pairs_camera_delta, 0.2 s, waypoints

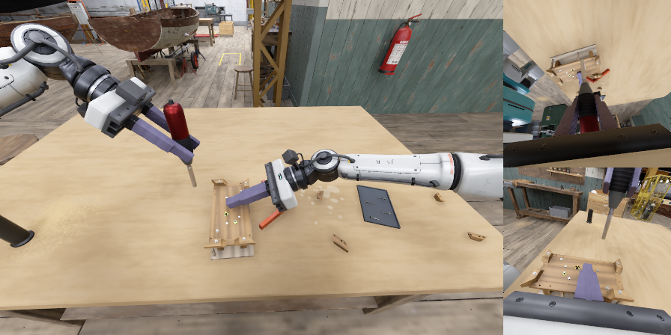R -54 95 489, -89 38 26, -9 -68 72, 0. L -137 -41 400, 72 54 44, 6 -68 73, 36. Base. Camera 1250, 0 -73 -68

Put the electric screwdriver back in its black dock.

R: position x=+1 y=+5 z=+4 rotation rx=-0.2 ry=+0.5 rz=-0.6 | L: position x=-50 y=+4 z=-7 rotation rx=+0.0 ry=-4.0 rz=-3.8 grip=-35 | base forward=+0 left=+0 turn_left=+0.0
